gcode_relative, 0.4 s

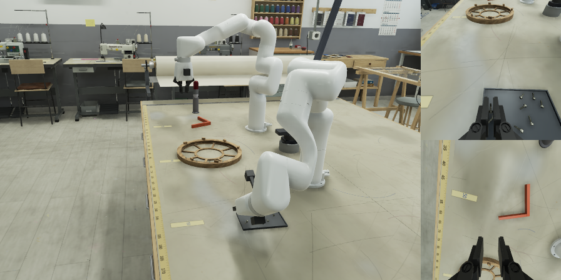R 469 -431 231, 0 0 -100, -97 -25 0, 24. L 407 572 55, -1 -78 -62, -100 1 0, 7. Camera 728 1462 645, -20 -91 -35, -98 21 2

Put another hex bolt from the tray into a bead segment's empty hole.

T1 G91 G1 X0.2 Y0.4 Z0.0
T2 G91 G1 X37.5 Y-61.2 Z15.4 A8.8 B-0.3 C-14.7 S6.3
